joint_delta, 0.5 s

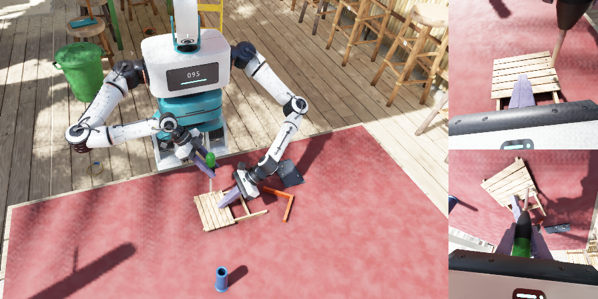R joints 73 43 -82 131 56 -62 37, 414 -5 190, 37 52 -77, -82 58 0, 35. L joints 54 35 -76 84 100 -49 120, 477 7 40, 1 -72 -69, -100 0 -1, 0. Torso joints 370. Base. Camera 1231 -249 1186, -66 23 -72, 32 95 1

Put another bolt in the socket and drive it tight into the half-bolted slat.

R590440552496538335693465 L520511497526486481519501 B500500500
